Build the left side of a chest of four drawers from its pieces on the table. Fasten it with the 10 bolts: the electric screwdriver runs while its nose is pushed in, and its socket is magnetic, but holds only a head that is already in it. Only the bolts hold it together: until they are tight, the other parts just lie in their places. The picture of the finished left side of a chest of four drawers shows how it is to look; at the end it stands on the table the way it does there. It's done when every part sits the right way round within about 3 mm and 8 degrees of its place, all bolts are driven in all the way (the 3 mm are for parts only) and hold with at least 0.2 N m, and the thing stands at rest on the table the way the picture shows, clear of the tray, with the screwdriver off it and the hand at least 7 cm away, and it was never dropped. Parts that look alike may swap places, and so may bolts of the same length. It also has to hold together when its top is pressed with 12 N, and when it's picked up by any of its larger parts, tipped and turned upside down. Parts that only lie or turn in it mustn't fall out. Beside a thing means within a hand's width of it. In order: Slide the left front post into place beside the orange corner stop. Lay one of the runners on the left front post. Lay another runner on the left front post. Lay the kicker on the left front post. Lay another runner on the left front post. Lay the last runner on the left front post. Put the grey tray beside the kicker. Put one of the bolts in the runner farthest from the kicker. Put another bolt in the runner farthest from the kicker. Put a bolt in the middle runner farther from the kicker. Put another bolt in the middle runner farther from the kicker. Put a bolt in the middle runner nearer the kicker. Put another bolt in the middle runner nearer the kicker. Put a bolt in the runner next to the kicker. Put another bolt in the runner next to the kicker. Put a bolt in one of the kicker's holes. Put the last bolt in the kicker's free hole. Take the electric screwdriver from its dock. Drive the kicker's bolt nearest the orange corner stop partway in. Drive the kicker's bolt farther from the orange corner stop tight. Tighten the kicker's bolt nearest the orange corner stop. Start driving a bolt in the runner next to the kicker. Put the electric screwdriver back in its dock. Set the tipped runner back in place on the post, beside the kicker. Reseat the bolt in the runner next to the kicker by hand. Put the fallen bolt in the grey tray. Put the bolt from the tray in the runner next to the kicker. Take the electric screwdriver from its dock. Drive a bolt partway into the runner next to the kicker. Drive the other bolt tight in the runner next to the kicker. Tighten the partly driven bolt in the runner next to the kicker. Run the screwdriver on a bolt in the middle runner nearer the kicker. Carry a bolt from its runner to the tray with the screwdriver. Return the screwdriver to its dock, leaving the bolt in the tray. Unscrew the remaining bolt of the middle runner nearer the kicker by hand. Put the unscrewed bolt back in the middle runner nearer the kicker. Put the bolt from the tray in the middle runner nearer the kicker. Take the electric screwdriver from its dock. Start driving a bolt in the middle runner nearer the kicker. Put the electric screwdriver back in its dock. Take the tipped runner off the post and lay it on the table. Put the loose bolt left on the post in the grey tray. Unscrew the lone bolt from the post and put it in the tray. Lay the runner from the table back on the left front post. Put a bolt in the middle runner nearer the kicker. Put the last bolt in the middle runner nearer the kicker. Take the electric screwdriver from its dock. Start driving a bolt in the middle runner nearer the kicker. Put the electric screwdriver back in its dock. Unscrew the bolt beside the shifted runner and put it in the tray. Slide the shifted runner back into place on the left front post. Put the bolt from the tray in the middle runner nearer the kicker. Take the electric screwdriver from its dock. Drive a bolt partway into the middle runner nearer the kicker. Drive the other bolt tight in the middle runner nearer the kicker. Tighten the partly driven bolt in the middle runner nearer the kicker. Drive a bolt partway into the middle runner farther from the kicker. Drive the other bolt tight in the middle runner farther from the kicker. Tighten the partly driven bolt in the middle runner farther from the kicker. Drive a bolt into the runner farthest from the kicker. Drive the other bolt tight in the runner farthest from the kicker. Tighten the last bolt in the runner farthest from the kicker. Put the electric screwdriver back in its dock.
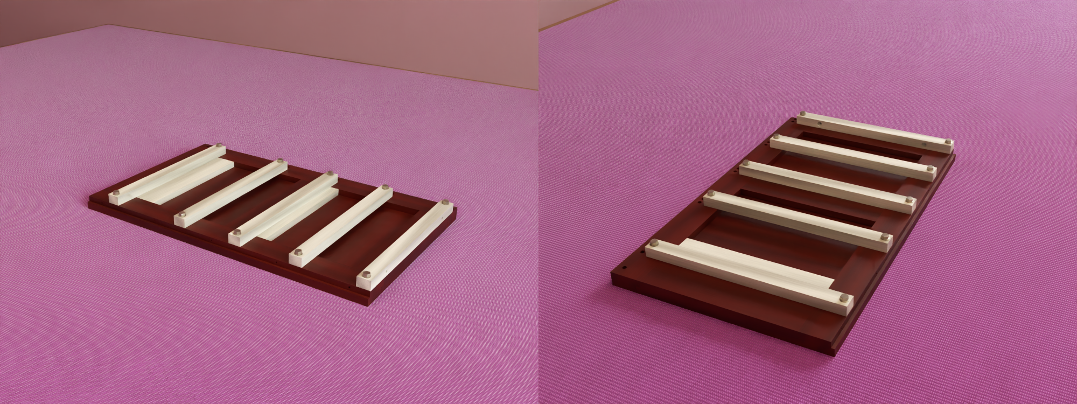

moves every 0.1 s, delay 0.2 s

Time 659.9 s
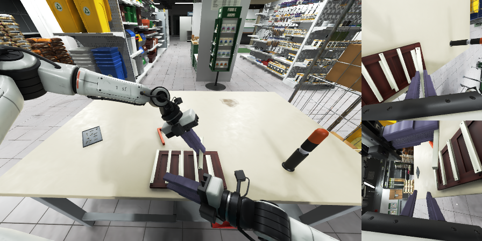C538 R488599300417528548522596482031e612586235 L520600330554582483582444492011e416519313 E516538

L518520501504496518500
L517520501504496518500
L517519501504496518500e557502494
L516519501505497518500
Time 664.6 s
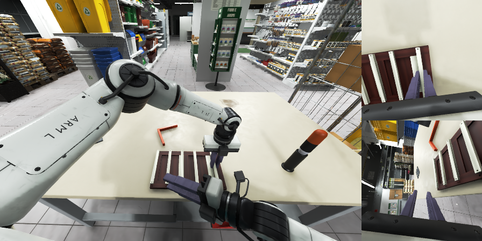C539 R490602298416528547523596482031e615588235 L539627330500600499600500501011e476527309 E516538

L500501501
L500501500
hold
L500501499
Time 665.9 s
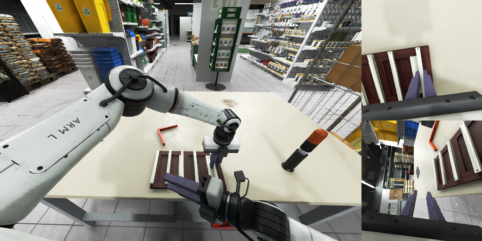C539 R490601298416528547523596482031e615588235 L539628330500600499600500501011e475530310 E516538

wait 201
L500501500
L500500500500500500514
hold
hold
hold
hold
hold
L499496500
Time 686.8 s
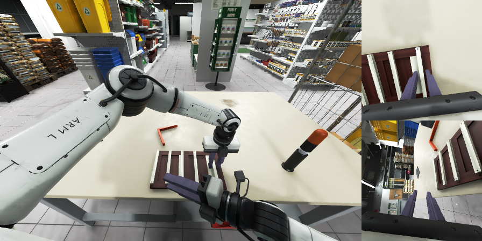C538 R488600300417528548522596482031e612587235 L537627331500600499600500500025e472528312 E516538

L498487500
L491481503500499500540
L480482507501498500540
L467488510501497501540
L457495514501495501540
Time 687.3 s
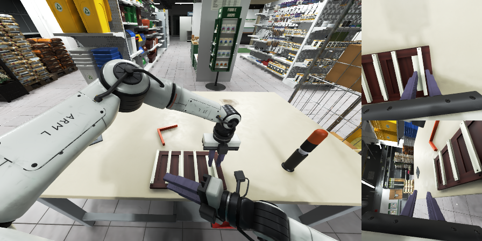C538 R488600300417528548522596482031e611587235 L535622331500600499600500500025e470525312 E516538

L453499516501495501540
L451501515501495501540
L451501514501495501540e458499505
L451500515501495501540e456503504
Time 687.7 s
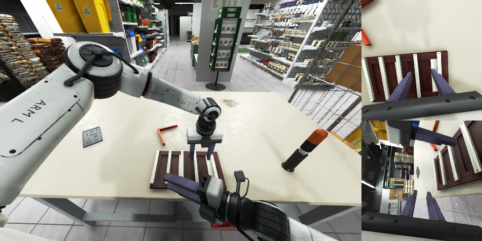C538 R488600300417528548522596482031e612587235 L518619337499600501600501507065e455519315 E516538

L451499515501495502540e454507502
L451499515501495502522
L451500514501495501500e455510497
L450499515502495501500
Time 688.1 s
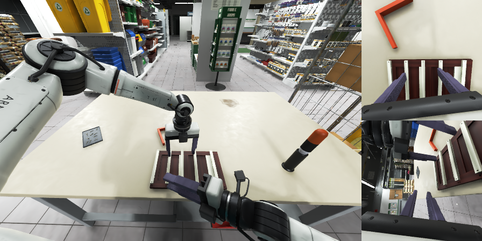C538 R488600300417528548522596482031e612586235 L496618343498600503599502514106e436519317 E516538

L450499515502495501500
L451499515501495501500e461510489
L451499515501495502500
L451500515502495502500
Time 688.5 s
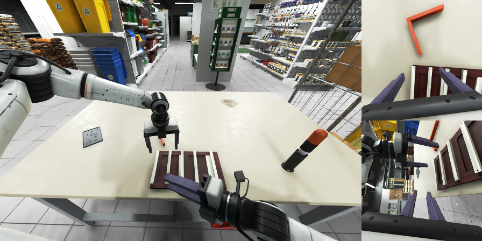C539 R490602298416529547523596482031e615588235 L477620348497600505597502523112e419523312 E516538

L452499515502495501500e468509485
L451500515502495501500
L450501515502495501500
L451500515502495501500
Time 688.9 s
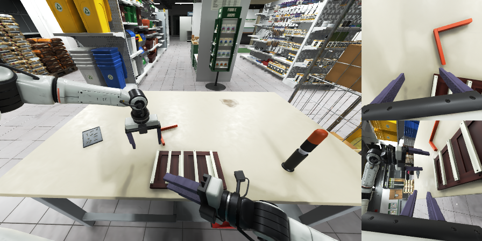C538 R488600300417528548522596482031e611586235 L453618356495600507596503529112e401526308 E516538

L450500516502494501500
L450500515502495501500
L451501515502495501500
L452500515502495501500
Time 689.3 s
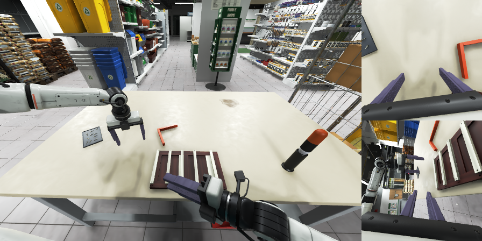C538 R488600300417528548522596482031e612586235 L431618363494599509593502537112e390529301 E516538

L452500515502495501500e488510489
L452500515502495501500
L451499516502495501500
L451498516502495500500
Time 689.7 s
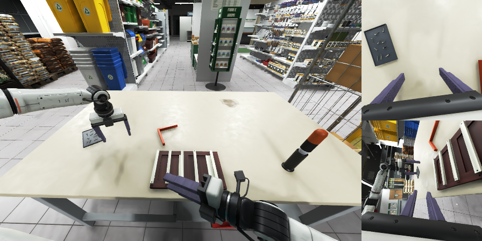C538 R488600300417528548522596482031e612587235 L410618370492599511590502544112e384532296 E516538

L451499515502495500500
L451500515502495501500
L452500515503495501500
L455501514503495501500
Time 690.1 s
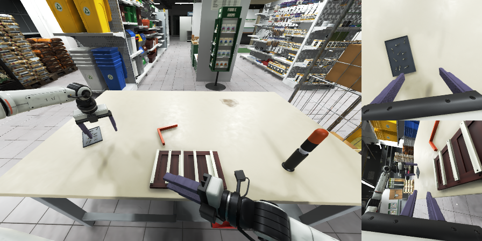C538 R488600300417528548522596482031e612586235 L388617376492599513586501550112e382535294 E516538

L463506511502496501500
L475511509501497501500
L486515505
L494516502
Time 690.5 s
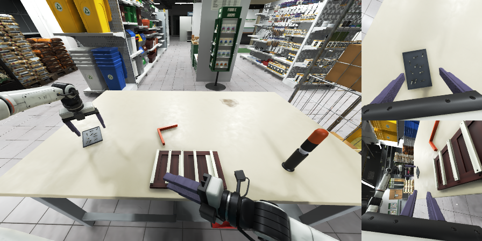C538 R488600300417529548522596482031e612586235 L369618382490598515583499556112e384538297 E516538

L499512501
hold
L500501500501500500500
hold
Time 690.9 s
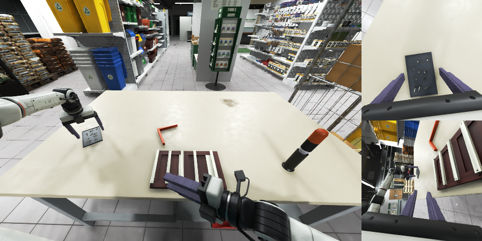C538 R488600300417529548522596482031e612586235 L366624383489598515582500557112e387541300 E516538

hold
hold
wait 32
L500502499
L500505496
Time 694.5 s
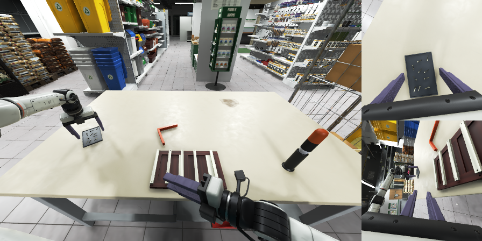C538 R488600300417528548522596482031e612586235 L366624383489598516582499557112e387541299 E516538

L500508495
L500509497
L500508499
hold
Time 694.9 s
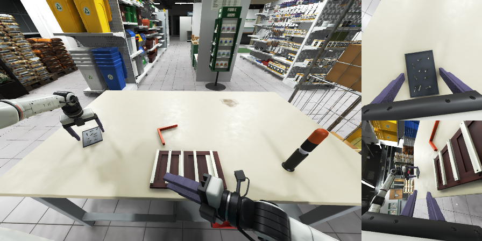C538 R488600300417528548522596482031e612586235 L366627382489598516582499557112e386542298 E516538

hold
L500500500500499500460
L500500500500499500460
L500500500500500500460
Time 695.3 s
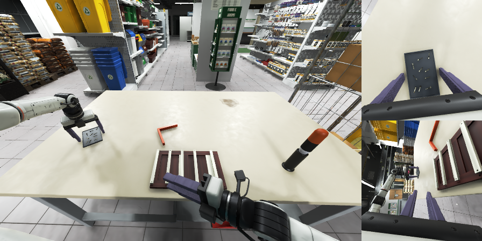C538 R488600300417528548522596482031e612586235 L366628382489598516582499557112e386542298 E516538

hold
L500500500500500500474
hold
hold
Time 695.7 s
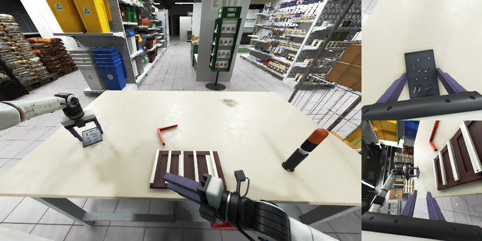C538 R488600300417528548522596482031e612586235 L366628382489598516582499558096e386542298 E516538

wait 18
R502500501499500499500 L500496500
R506500503498500496500 L501488499
R513500505496500493500 L503479498
R520501506494500490500 L509470497
R525501508493500487500e513463517 L515473493e489485488
R528501509492500485500 L522482490
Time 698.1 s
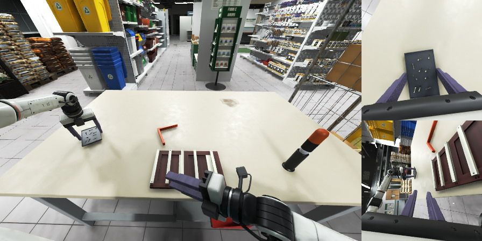C538 R491600301419535547528594478031e614582237 L366625381489598516582500558096e385541297 E516538

R529500511493500487500 L528489486
R528499511497500495500 L532492484
R526496511502499503500 L533493482
R524494511506499510500 L534494482
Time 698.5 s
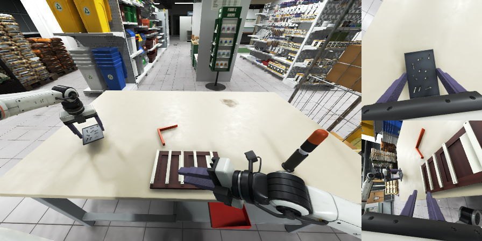C538 R502601305428555542545584469031e619568244 L375618377489598516581500558096e380537291 E516538

R523492511507500513500 L534494482
R523493511507500514500 L533494483
R521494510507500512500 L533494483e498496496
R515495507506501508500 L533495482
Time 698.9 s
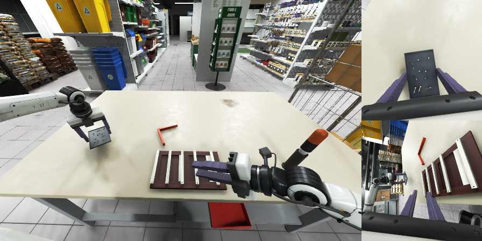C538 R513598310422544544536590474031e625564234 L389617369489598516581500558096e376536287 E516538

R508496503504500505500 L533495482
R504498501 L533495482
R501500500500500501500 L533496483
L533495484
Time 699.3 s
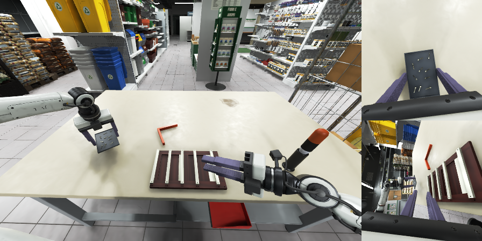C538 R520595313417529547523595482031e626568226 L403615361489598516581500558096e375534285 E516538

L533495483
L533495483e506494508
L533496482
L533496483
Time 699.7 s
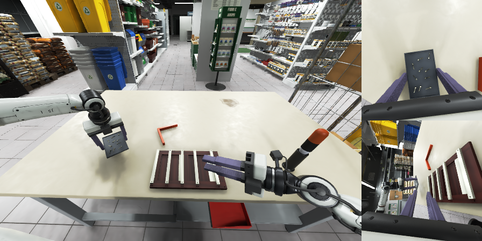C538 R520596313417529547522596481031e626569226 L418614354489598516581500558096e377534288 E516538

L533495483
L533494483
L532495482e513493513
L532495482
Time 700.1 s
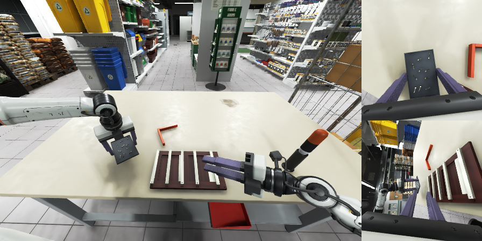C538 R520596313417529547522596481031e625569225 L432614346489598516581500558096e381533293 E516538

L529495484
L523495488
L514496493
L506496497
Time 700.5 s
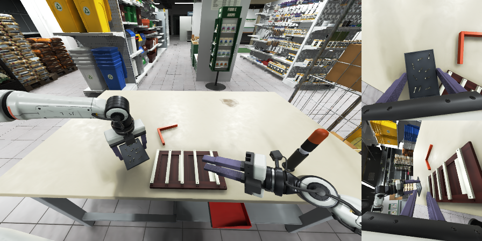C538 R520596313417529547522596481031e625569226 L445613339489598516581500558096e387530299 E516538

L502497498
hold
L500497500
hold
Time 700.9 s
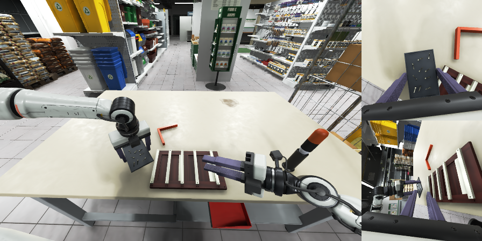C538 R520596313417529547523596482031e625569226 L449613337489598516582500558096e390529301 E516538

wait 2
B500500502
R496500500500499500500 L496497498501499500500 B500500513
R489500502500497500500 L487497495501497500500 B500500531
R480499504500495500500 L476498490500495500500e482502483 B500500547
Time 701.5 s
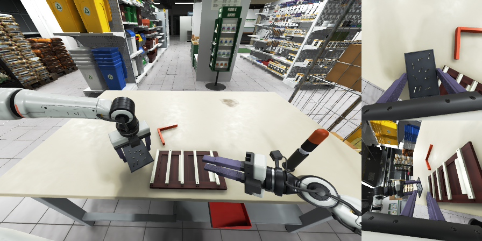C538 R520596313417529547522596482031e625569226 L449613337489598516581500558096e390529300 E516538

R476499504500494500500 L472498488500494500500 B500500557
R481500503500495500500 L478497490500495500500 B500500559
R491500501501497500500 L489497494500497500500 B500500554
R502499500501500500500 L501496499 B500500541
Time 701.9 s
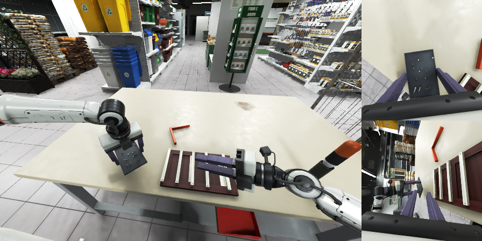C538 R509596313413529540524596483031e620572232 L436613330488598515576499564096e379531290 E516538

R512500498500503500500 L514496505500503501500 B500500524
R521500496500506500500 L525497510500506501500
R523500495500506500500 L528497511500507500500
R518499495500505500500 L522497508501505500500
